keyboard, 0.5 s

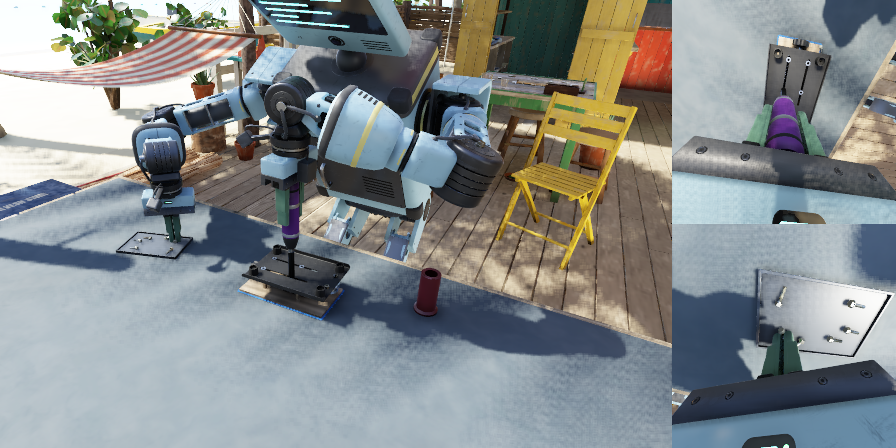R -375 551 941, -2 100 5, -97 0 -23, 3. L -71 372 731, -2 100 1, 48 0 88, 33. Base. Camera 566, 2 47 88, 100 -4 0

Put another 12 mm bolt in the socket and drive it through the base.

R> d40 r43 s15 k13 q4 l8 x3 L> a14 r55 w19 x33
